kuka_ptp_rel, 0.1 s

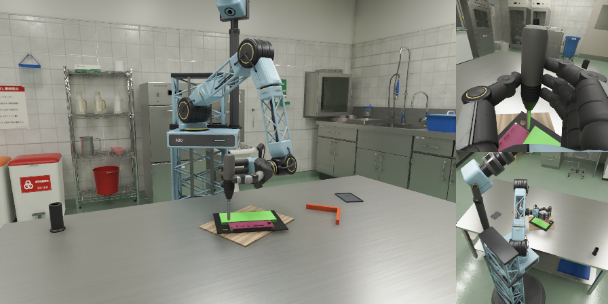R joints -46 57 1 110 -90 91 -105, 659 244 181, 73 -69 0, -69 -73 2, 31, tips 0 -28 175, 30 26 177, 0 26 177, -30 25 177. Torso joints 503. Base. Camera 1651 324 444, -98 -9 -17, -9 100 0

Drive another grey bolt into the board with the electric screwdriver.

GRIP(15.6)
